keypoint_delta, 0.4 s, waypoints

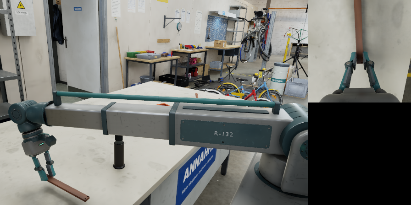R -346 493 659, 30 94 -17, -49 0 -87, 17. Base. Camera 540, 1 31 95, 100 -4 0

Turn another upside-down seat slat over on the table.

R549385527401513550402513568
